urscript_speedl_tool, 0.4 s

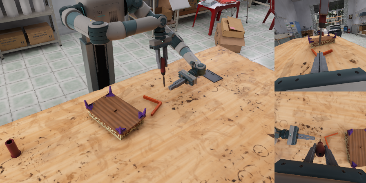R 150 685 1125, 12 97 -19, -84 0 -55, 35. L 215 849 1125, -82 19 -54, -56 -1 83, 2. Base. Camera 1684, 0 62 79, 100 0 0

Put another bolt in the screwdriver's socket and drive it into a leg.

speedl(in_tool([0.000, 0.000, 0.000, 0.00, 0.00, 0.00]), a=5) # right
rq_move(255) # right
speedl(in_tool([-0.012, -0.002, 0.042, 0.00, 0.00, 0.00]), a=5) # left
rq_move(255) # left
set_base([0.000, 0.000, 0.000])
